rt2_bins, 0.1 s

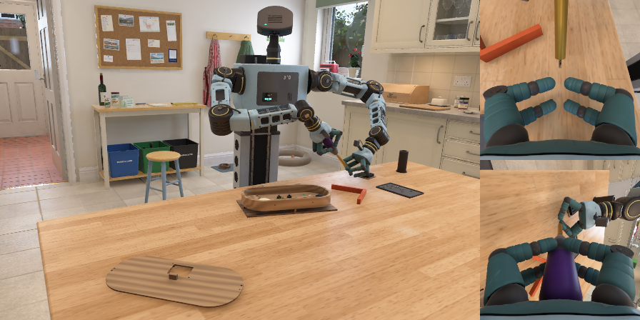R 369 134 912, -11 70 -71, 5 71 70, 6, tips 19 -11 108, 19 11 108, -19 13 108, -19 -13 108. L 352 240 788, 12 -70 -71, -98 -17 0, 10, tips 19 13 109, 19 -14 109, -19 -13 109, -19 13 109. Base. Camera 1621 -702 1228, -91 32 -25, 33 94 2

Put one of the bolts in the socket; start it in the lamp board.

0 130 125 130 125 130 126 255 128 128 128 128 128 128 128 128 128 128 128 128 128 130 130 129 127 126 232 128 128 128 128 128 128 128 128 128 128 128 128 128 128 128
